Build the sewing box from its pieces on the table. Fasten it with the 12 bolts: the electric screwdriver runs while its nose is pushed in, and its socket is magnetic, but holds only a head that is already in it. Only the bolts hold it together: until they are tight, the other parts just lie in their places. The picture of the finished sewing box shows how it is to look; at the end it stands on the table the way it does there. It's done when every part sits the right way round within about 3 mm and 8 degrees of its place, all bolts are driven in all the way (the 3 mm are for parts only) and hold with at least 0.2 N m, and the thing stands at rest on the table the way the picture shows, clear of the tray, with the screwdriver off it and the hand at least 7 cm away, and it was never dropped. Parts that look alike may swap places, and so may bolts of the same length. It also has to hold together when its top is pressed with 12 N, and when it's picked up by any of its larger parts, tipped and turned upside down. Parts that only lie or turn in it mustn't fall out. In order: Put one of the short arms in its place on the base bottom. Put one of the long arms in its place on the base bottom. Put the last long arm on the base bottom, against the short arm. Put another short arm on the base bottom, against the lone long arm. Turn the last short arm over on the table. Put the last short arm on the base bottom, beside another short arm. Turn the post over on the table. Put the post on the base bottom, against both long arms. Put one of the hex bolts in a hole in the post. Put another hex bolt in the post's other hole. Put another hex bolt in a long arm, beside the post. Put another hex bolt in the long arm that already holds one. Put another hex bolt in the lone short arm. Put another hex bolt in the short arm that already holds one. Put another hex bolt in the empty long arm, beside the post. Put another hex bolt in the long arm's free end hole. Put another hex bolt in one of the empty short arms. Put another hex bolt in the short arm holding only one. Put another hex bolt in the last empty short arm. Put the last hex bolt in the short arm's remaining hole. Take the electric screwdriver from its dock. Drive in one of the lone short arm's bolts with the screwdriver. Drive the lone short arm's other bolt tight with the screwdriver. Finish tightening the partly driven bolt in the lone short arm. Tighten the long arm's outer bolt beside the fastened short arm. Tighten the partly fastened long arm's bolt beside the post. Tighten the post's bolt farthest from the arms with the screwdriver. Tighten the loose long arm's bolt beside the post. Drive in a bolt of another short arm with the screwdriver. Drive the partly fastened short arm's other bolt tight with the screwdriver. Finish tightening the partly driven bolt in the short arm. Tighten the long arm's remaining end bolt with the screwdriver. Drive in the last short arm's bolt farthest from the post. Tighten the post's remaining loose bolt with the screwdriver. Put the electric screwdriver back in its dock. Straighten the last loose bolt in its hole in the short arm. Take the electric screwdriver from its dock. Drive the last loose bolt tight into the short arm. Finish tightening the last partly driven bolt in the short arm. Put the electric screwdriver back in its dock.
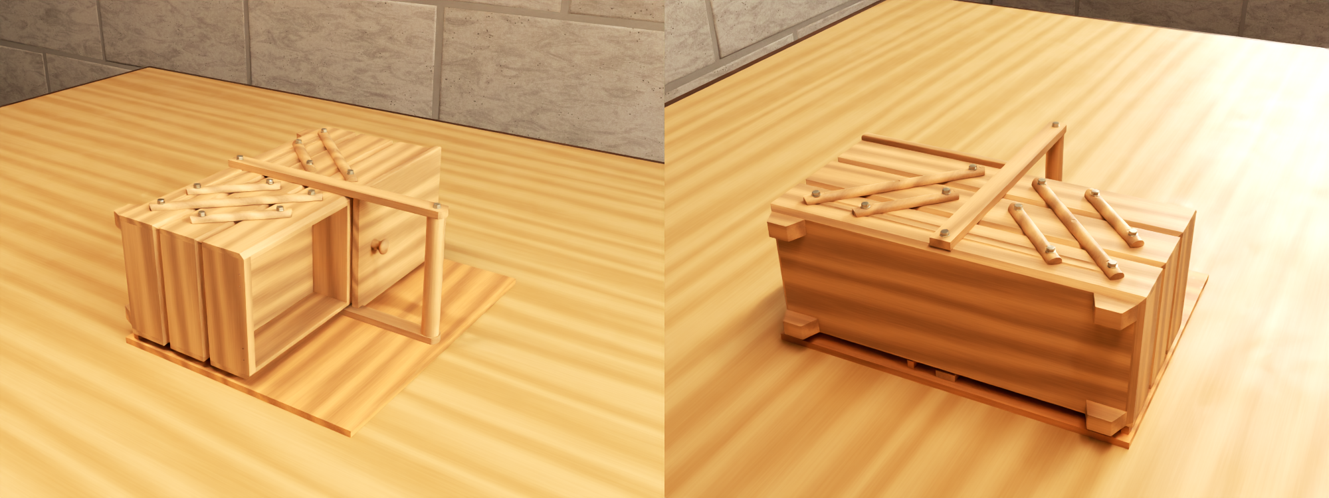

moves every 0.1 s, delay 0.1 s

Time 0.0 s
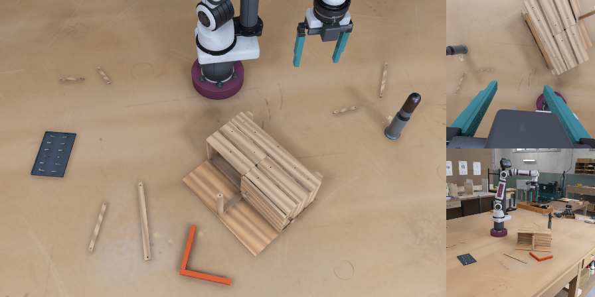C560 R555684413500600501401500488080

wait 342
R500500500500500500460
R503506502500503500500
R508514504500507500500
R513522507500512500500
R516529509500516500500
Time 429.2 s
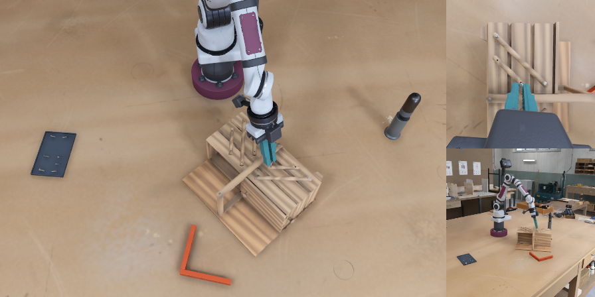C560 R531735375517596478420500439006

R501500500
hold
R500500500
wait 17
R500501500
R499503500
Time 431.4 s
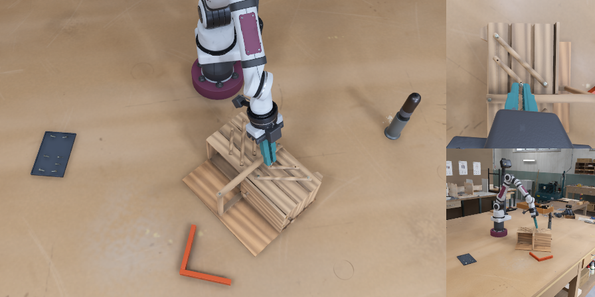C560 R531735375517596478421500439006

R499505499
hold
R500502500
hold
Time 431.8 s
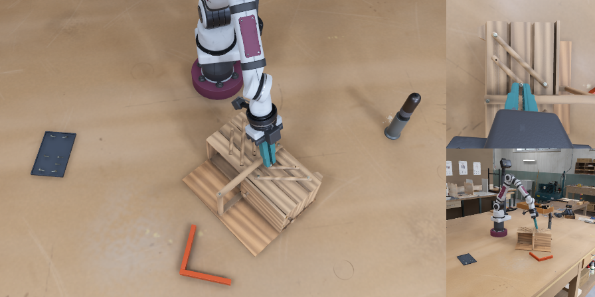C560 R531736374517596478421500439006

hold
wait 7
R500501500
R500502500
R500503500
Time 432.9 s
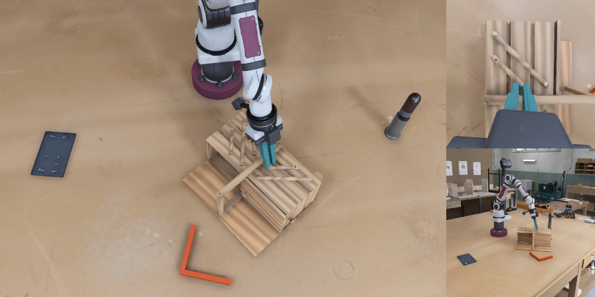C560 R531737374517596478421500439006

R500503500
R500502500
R500501500
R500502500
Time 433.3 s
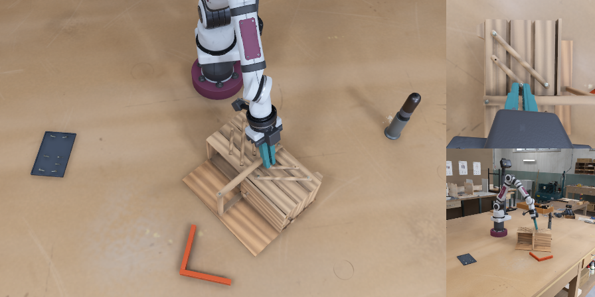C560 R531738374517596478421500439006

R500502500
R500502500
R500502500
R500502500
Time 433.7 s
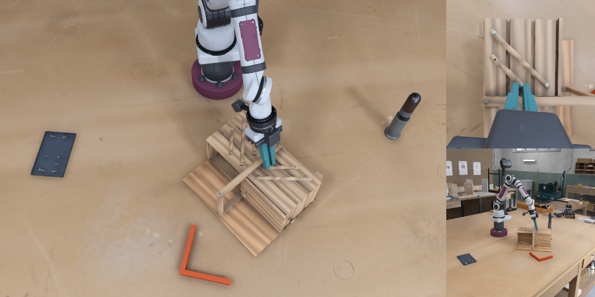C560 R531739374517596478421500439006

R500503500
hold
R499502500
hold
hold
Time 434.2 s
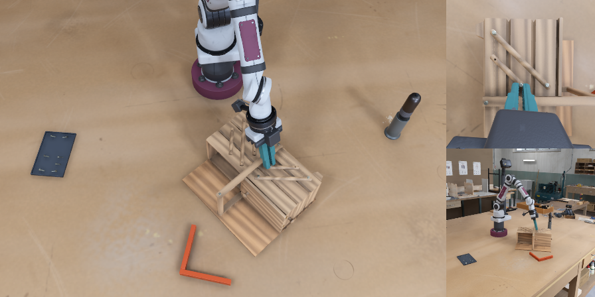C560 R531739374517596477421500439006

hold
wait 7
R500501500500501500506
hold
R500500500
